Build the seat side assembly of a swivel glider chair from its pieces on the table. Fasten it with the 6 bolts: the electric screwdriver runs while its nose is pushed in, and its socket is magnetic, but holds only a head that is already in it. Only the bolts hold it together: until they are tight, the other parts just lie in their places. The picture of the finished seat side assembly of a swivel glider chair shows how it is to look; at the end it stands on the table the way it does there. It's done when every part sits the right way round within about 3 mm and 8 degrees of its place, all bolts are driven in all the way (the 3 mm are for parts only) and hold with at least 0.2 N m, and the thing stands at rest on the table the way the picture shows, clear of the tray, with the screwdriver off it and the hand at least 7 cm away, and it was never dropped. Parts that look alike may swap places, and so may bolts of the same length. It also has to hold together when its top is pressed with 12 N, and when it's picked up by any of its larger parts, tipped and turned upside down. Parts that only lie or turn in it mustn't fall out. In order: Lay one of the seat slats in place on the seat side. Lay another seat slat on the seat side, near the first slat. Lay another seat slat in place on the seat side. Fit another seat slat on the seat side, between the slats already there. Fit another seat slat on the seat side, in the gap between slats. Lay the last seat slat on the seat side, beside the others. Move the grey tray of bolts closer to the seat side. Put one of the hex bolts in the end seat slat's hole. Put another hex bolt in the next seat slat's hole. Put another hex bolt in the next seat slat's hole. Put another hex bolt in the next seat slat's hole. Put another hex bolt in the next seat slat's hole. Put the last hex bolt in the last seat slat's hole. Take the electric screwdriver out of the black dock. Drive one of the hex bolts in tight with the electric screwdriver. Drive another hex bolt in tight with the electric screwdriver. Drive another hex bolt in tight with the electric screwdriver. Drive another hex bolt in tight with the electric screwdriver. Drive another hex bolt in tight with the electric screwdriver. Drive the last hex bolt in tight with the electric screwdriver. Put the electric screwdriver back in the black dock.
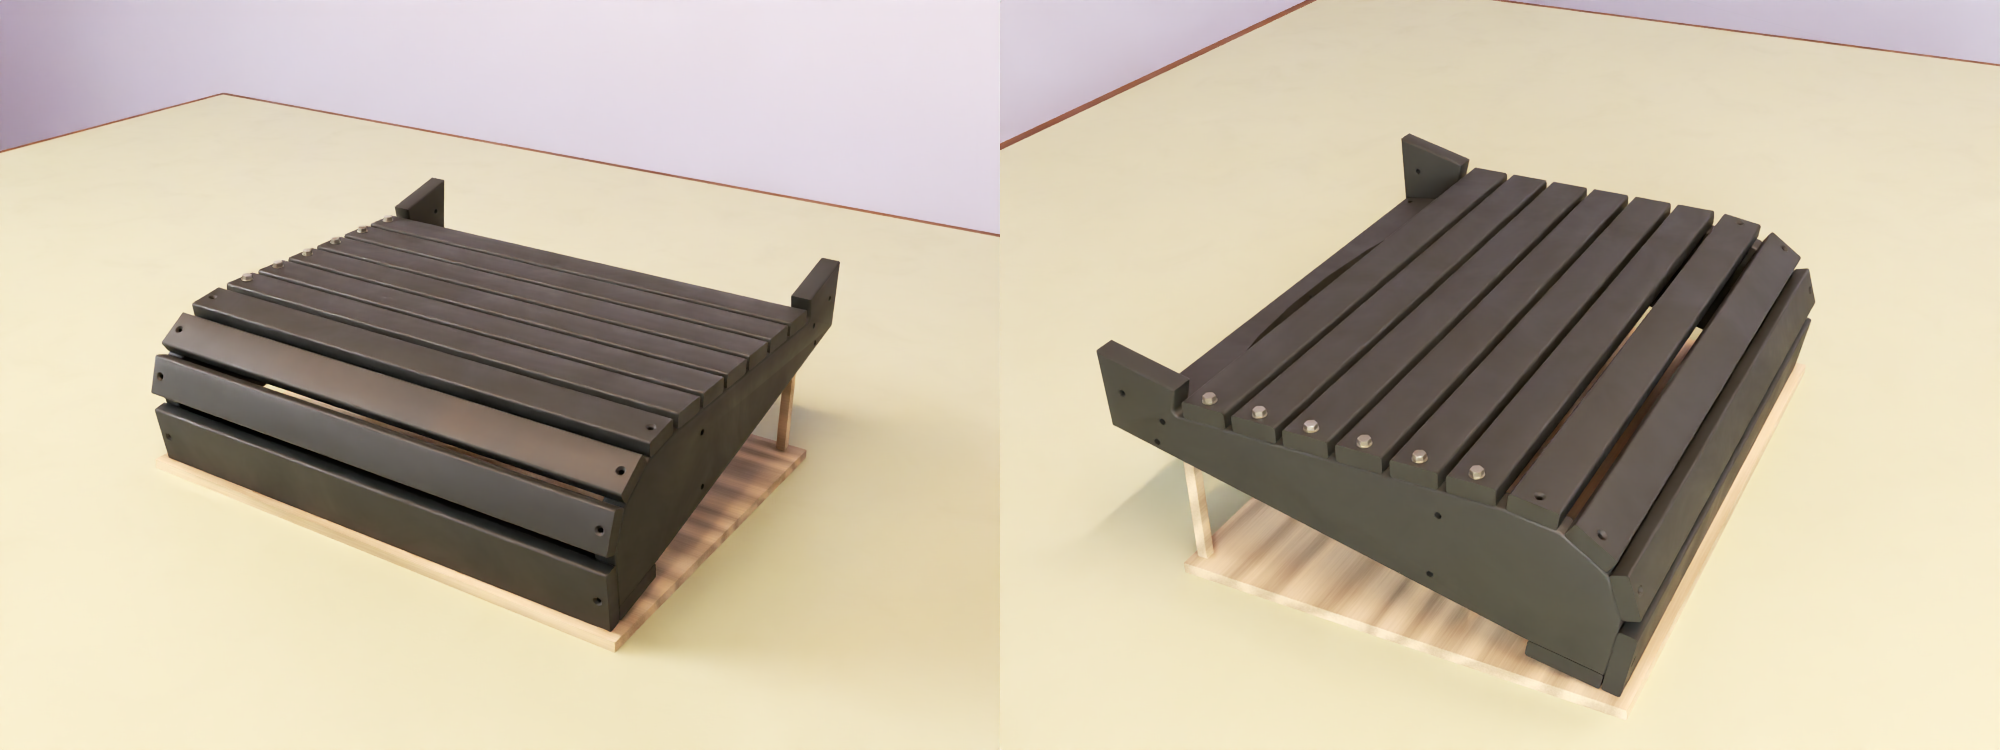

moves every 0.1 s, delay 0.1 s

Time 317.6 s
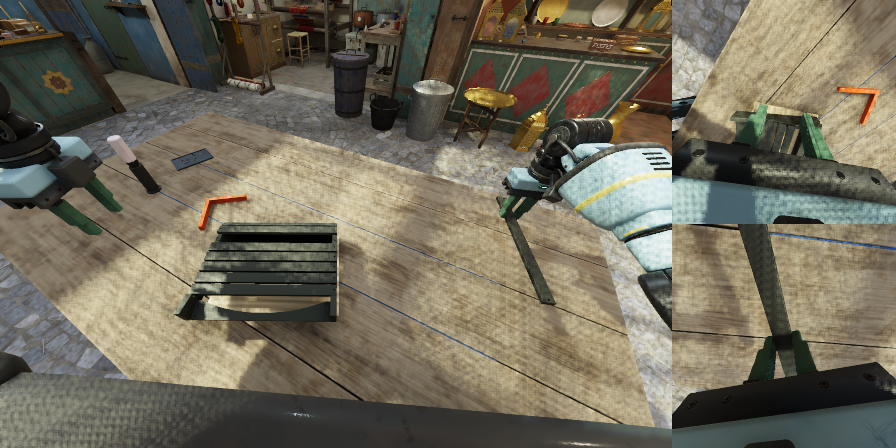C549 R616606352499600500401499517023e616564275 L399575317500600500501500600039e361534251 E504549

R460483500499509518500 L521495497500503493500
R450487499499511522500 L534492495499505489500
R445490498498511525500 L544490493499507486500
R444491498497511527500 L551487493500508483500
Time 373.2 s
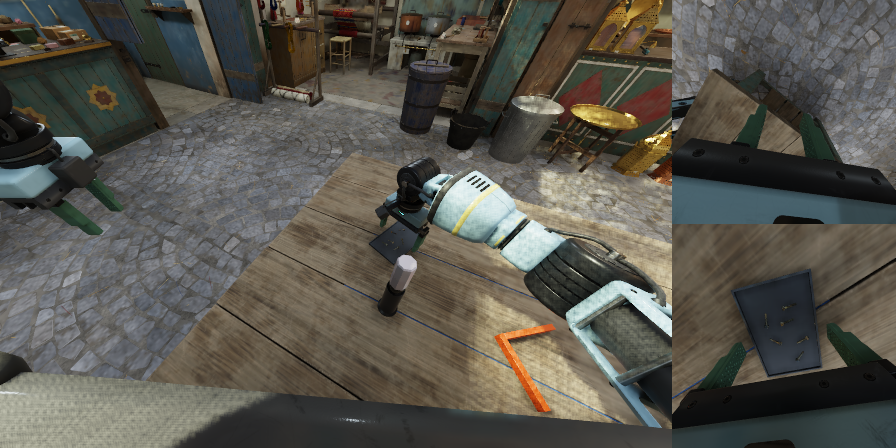C549 R548632352500600500435500576110e589573287 L399575317500600500501500600046e361531250 E504549

R499506500
R499506500
R500506500
R500505500
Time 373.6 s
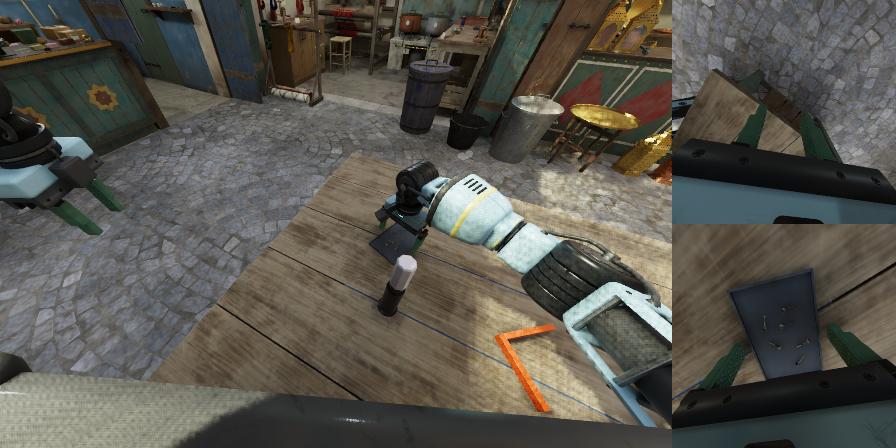C549 R548634352500600500434500575110e588574287 L399575317500600500501500600046e361531250 E504549

R500504500
R500503500
R500504500
R500504500
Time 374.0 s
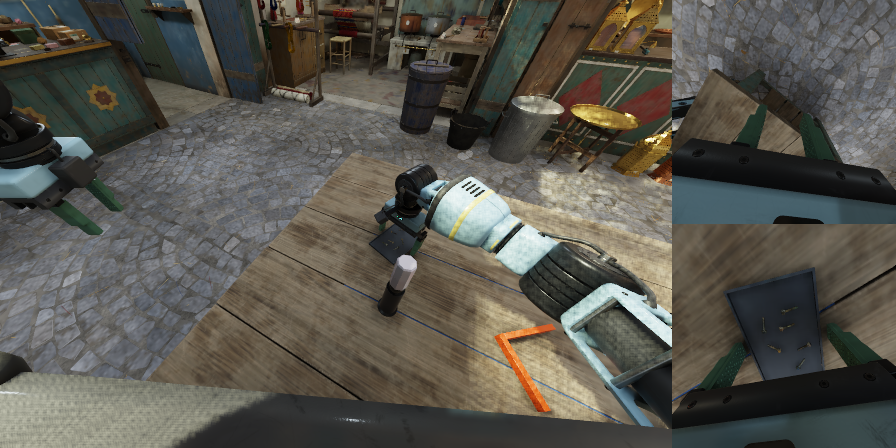C549 R548636352500600500434500575110e588575286 L399575317500600500501500600046e361531250 E504549

R500500500
hold
hold
hold
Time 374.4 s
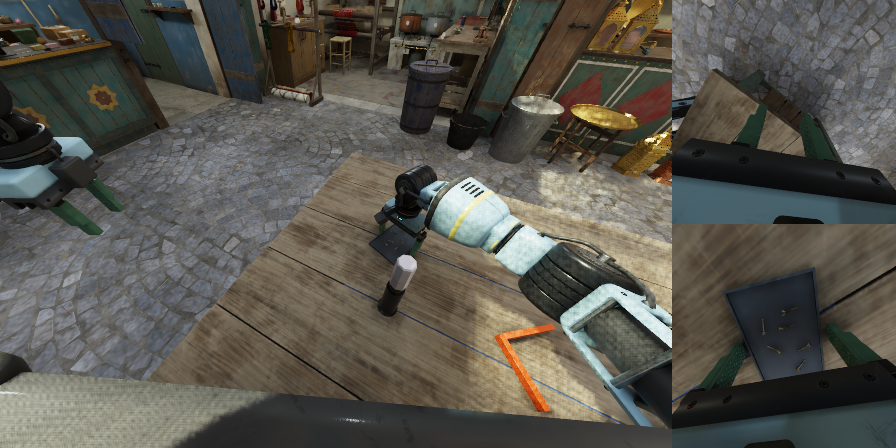C549 R548636352500600500434500575110e588575286 L399575317500600500501500600046e361531250 E504549

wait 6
R500499500500500500475
hold
hold
hold
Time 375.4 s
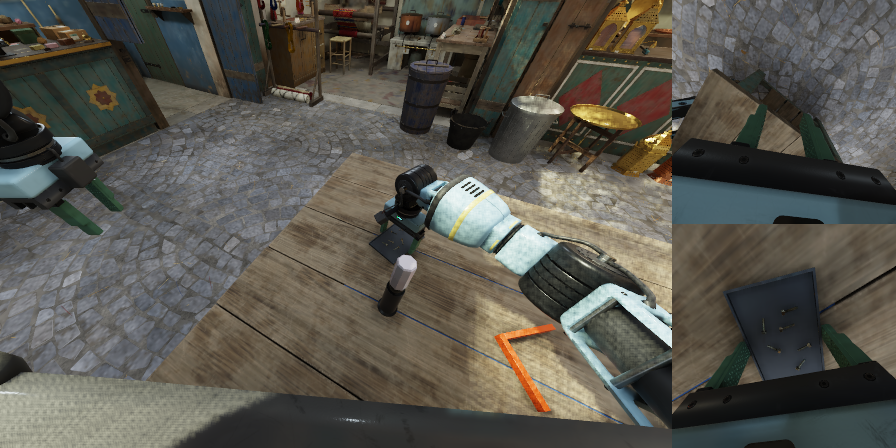C549 R548636352500600500434500575096e588575286 L399575317500600500501500600046e361531250 E504549

hold
hold
hold
hold
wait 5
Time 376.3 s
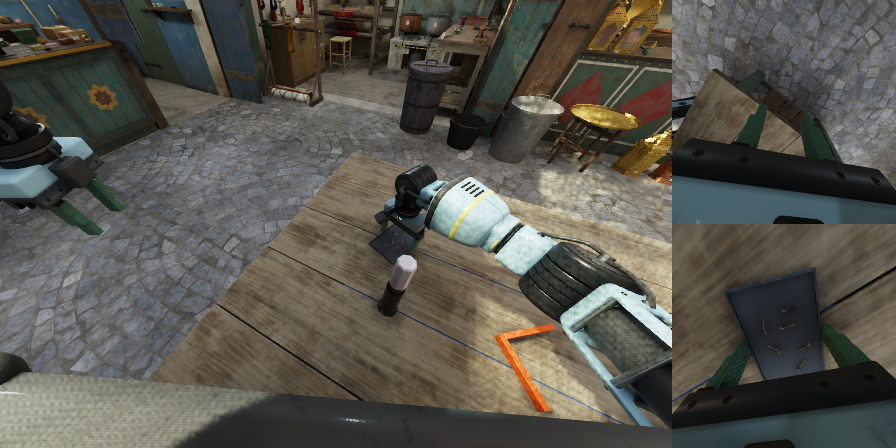C549 R548636352500600500434501575096e588575286 L399575317500600500501500600046e361531250 E504549

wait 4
R500499500
R500496500
R500491500
R500480500
R500469501
R500461501
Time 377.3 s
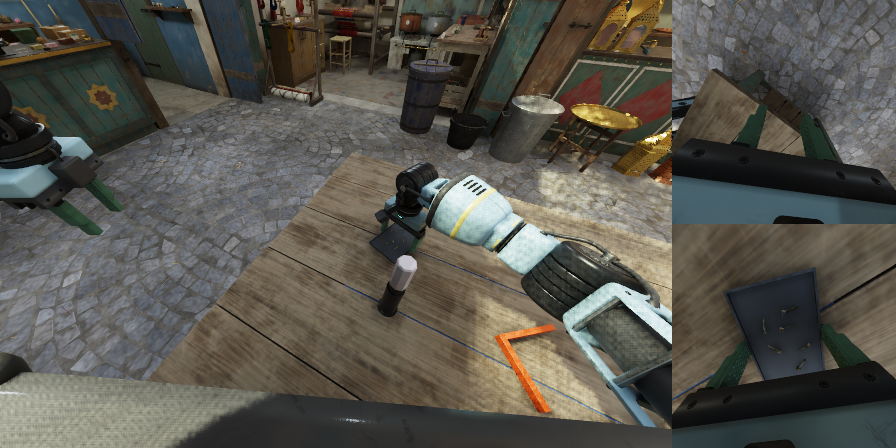C549 R548633352500600499434501575096e589574286 L399575317500600500501500600046e361530250 E504549

R500459501
R500459500
R500462500
R500463500
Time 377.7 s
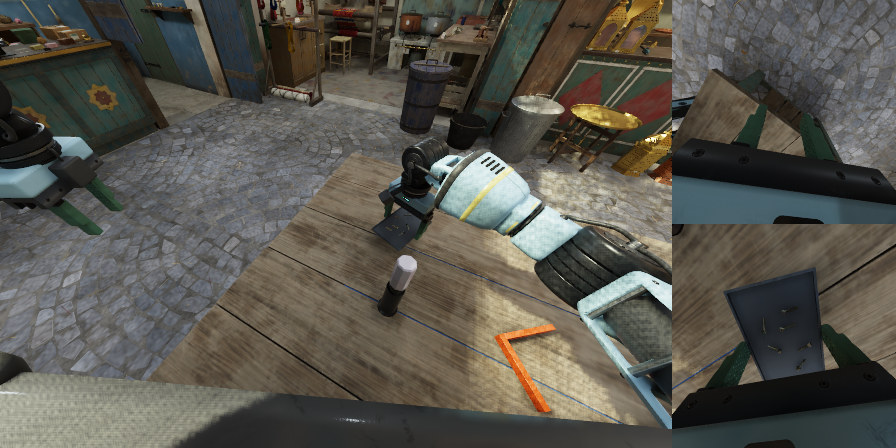C549 R548618352500600500434500576096e591567288 L399575317500600500501500600046e361530250 E504549

R500465500
R500473500
R499482500
R500490499
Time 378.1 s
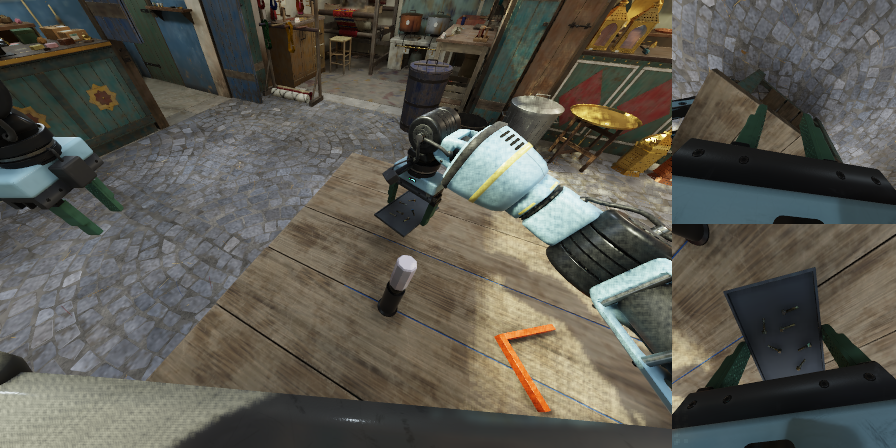C549 R548604352500600500434500575096e592561290 L399575317500600500501500600046e361530250 E504549

hold
R500497500
hold
hold
hold
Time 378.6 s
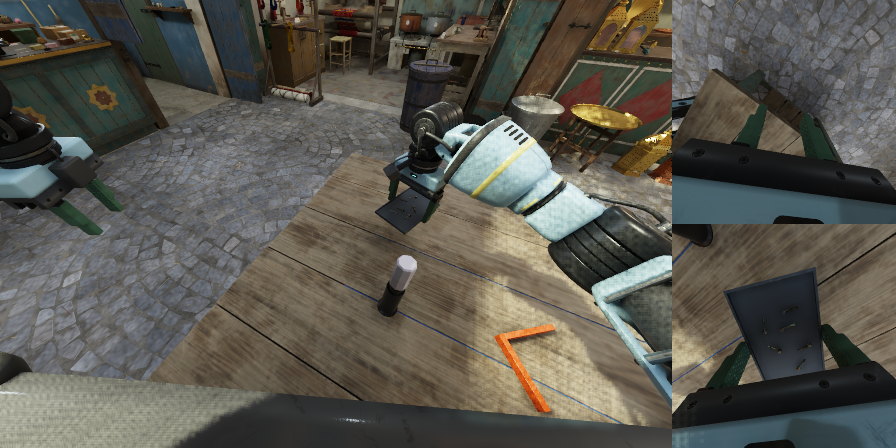C549 R548603352500600500434500575096e592560290 L399575317500600500501500600046e361530250 E504549

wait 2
B500499500
B499497499
B499496498
B499495498
B499493498
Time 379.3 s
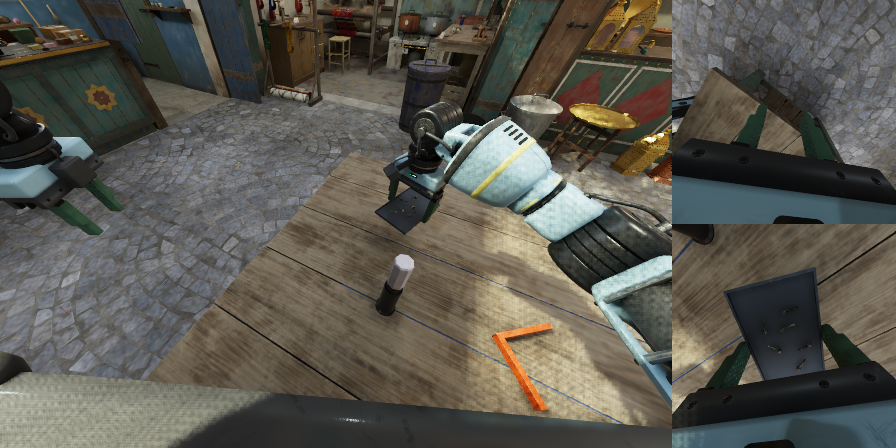C549 R548603352500600500434500575096e591560290 L399575317500600500501500600046e361530250 E504549

B498492497
B498491497
B498490497
B498490497
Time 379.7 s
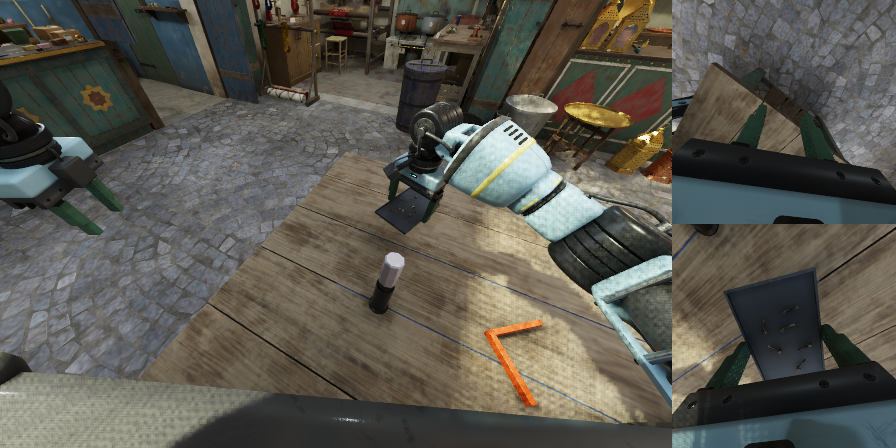C549 R548603352500600500434500575096e591560290 L399575317500600500501500600046e361530250 E504549

B497490496
B497490496
B498490497
B498491497
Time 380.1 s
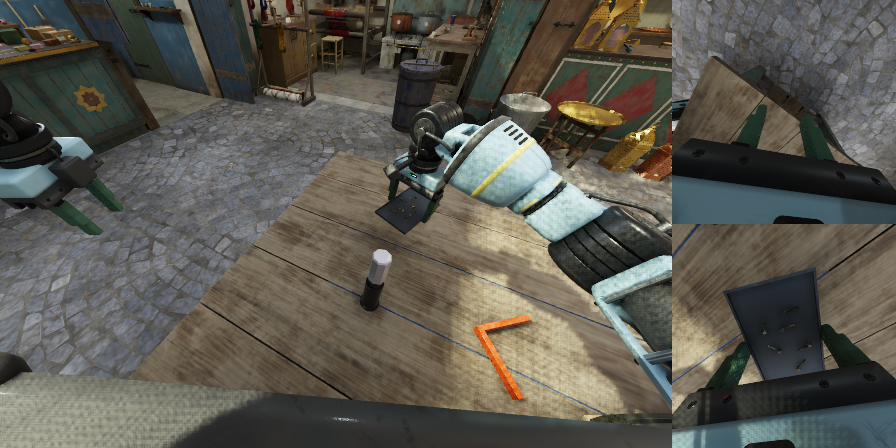C549 R548603352500600500434500575096e591560290 L399575317500600500501500600046e361530250 E504549

B498492497
B499493498
B499494499
B499496499
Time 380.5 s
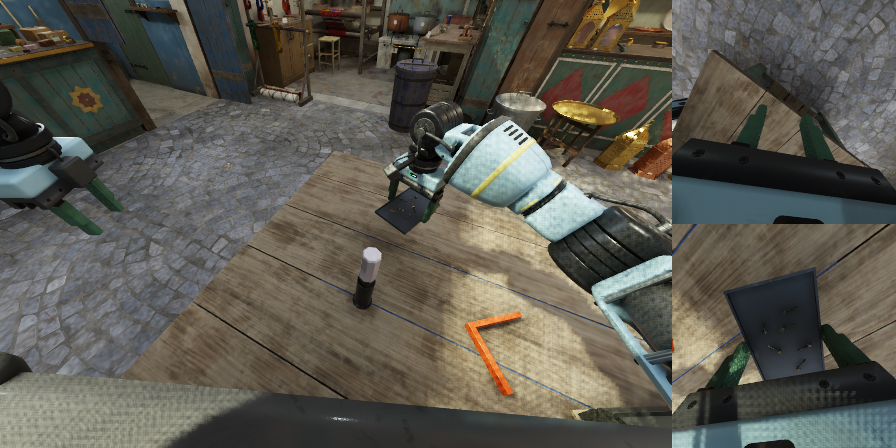C549 R548603352500600500434500575096e591560290 L399575317500600500501500600046e361531250 E504549

B499498499
hold
hold
hold
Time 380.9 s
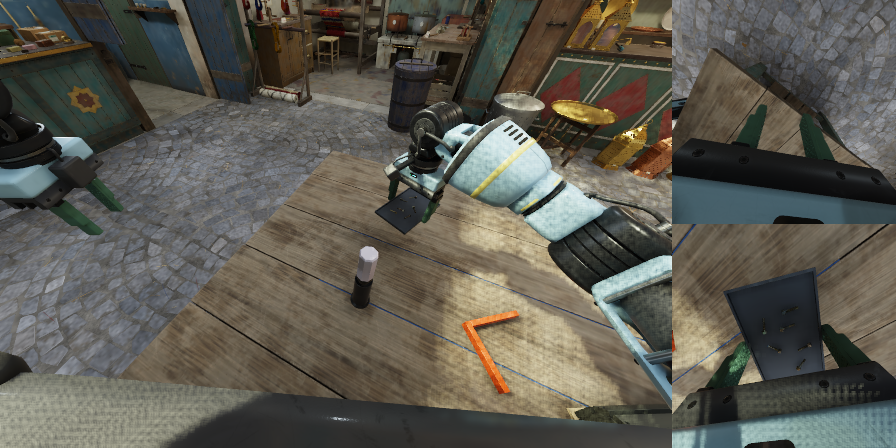C549 R548603352500600500434500575096e592560290 L399575317500600500501500600046e361530250 E504549

hold
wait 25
E494500
E472501
E440501
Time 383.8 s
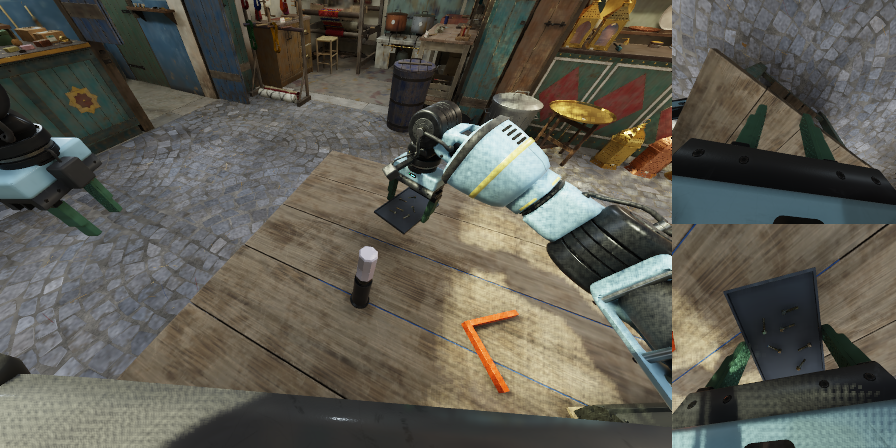C549 R547603353500600500433500575096e591560291 L398575316500600500500500600046e361530248 E503549

E406502
E381503
E370503
E375503
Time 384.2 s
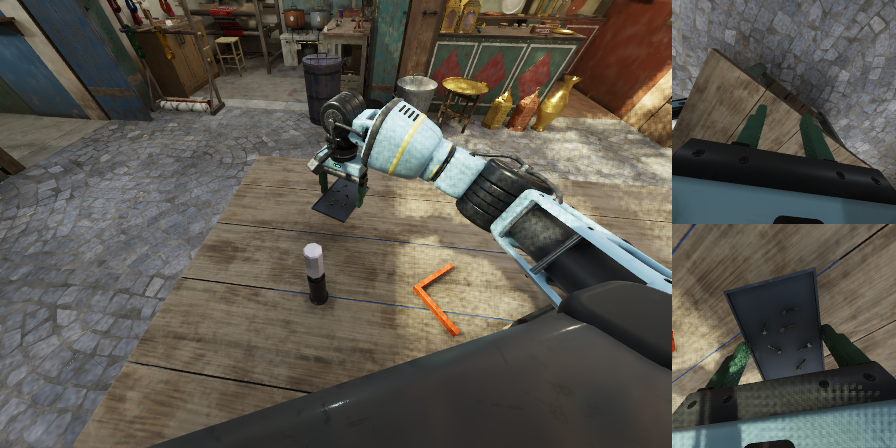C550 R496602361500600500410500543096e561560320 L373575269500600500461500592046e365530193 E481549

E397502
E431502
hold
hold
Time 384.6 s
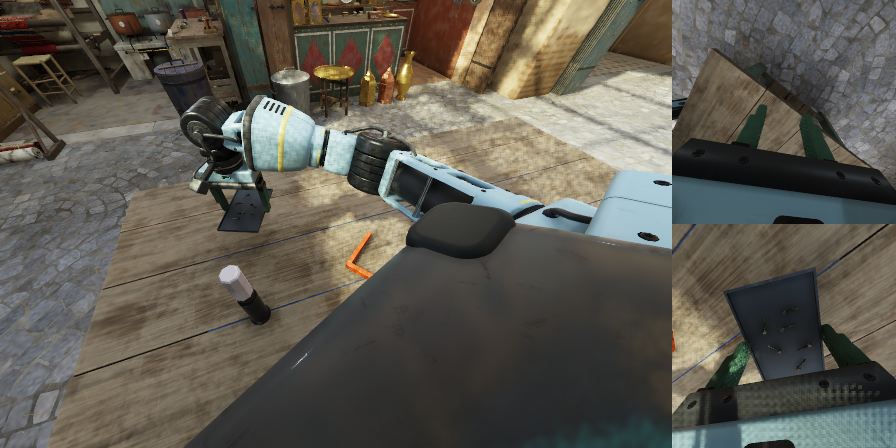C550 R444602347500600500400500503096e519560336 L368575213500600500427500568046e392530140 E457550

hold
hold
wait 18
R501496500
R502494500
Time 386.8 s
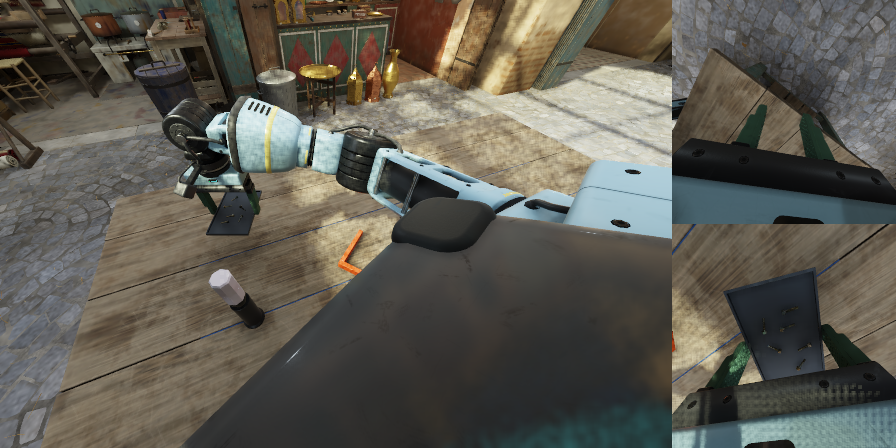C551 R440602345500600500400500500096e516560337 L369575209500600500425500566046e395530137 E455550

R505491501500499500500
R510489503500498500500
R519489506500496500500
R526490508500494500500
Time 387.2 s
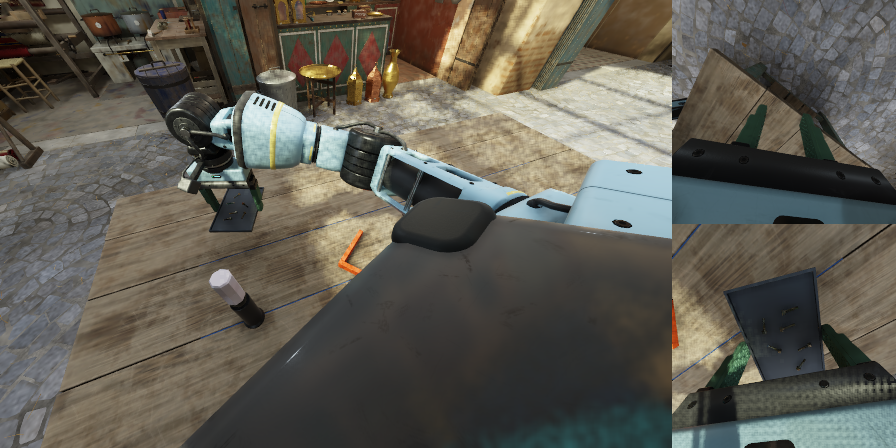C550 R443600346500600500400500498096e518559338 L369575209500600500425500566046e395530137 E455550

R534492511500492500500e534492516
R540493513500491500500
R546495515500490500500
R550498515500489500500
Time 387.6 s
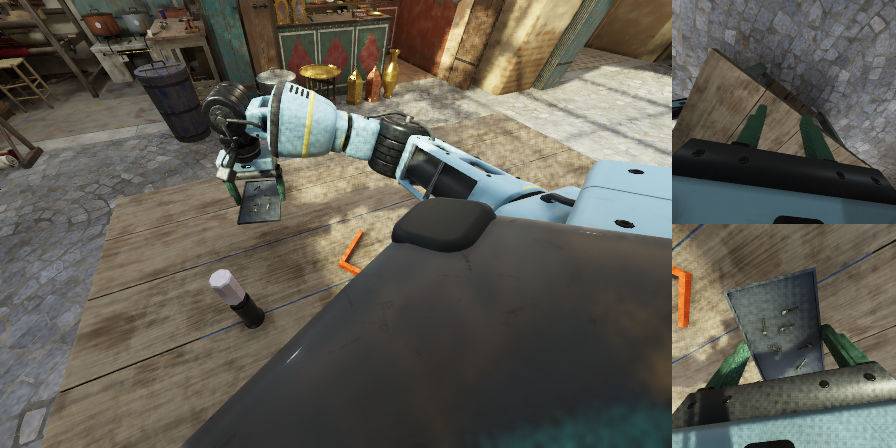C551 R458597351500600500401500485096e532557344 L369575209500600500425500566046e395530137 E455550

R551498517500489500500
R550498517500490499500
R549498516500490499500
R549499515500489500500
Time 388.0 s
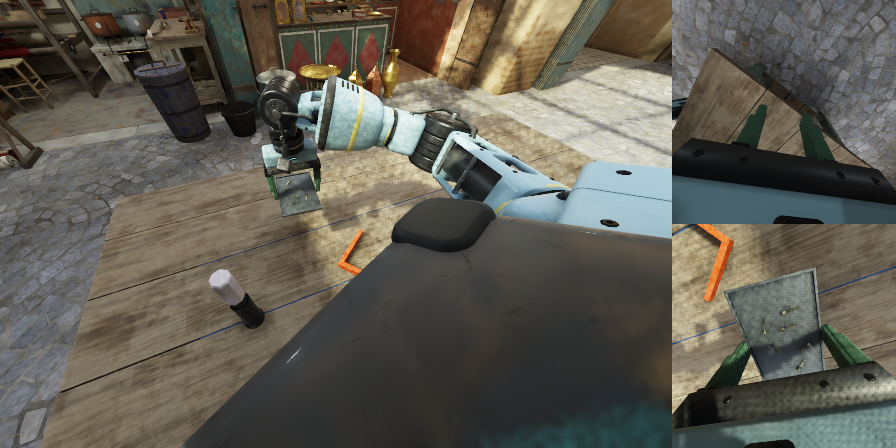C551 R480598358500600500405500469096e552557348 L369575209500600500425500566046e395530137 E455550

R550498516500489500500
R550498517500489500500
R550498516500489500500
R549498515500489500500e542487490
